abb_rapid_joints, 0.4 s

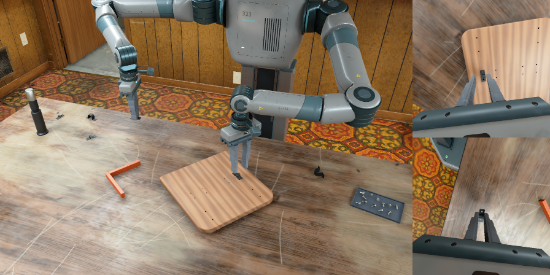R joints 81 87 -102 132 -105 75 -54, 370 -450 79, 0 0 -100, 98 21 0, 15. L joints 71 22 -85 106 72 -92 -46, 535 35 63, 0 0 -100, 78 -62 0, 33. Torso joints 695. Base. Camera 1486 259 857, -77 -28 -57, -33 94 -1
T_ROB_R: MoveAbsJ [81.4,86.7,-102.2,132.1,-104.9,75.0,-54.4], vmax, fine, tool0;
T_ROB_R: g_MoveTo 15.5;
T_ROB_L: MoveAbsJ [70.9,21.6,-85.2,105.6,72.0,-92.3,-45.7], vmax, fine, tool0;
T_ROB_L: g_MoveTo 32.6;
Set_torso [695.0];
Set_base [0.0,0.0,0.0];

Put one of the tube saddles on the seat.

T_ROB_R: MoveAbsJ [84.0,68.1,-104.4,132.7,-105.5,77.1,-23.4], vmax, fine, tool0;
T_ROB_R: g_MoveTo 0.0;
T_ROB_L: MoveAbsJ [69.3,34.1,-82.9,119.5,72.4,-94.2,-31.8], vmax, fine, tool0;
T_ROB_L: g_MoveTo 50.6;
Set_torso [699.0];
Set_base [-0.1,0.2,0.0];
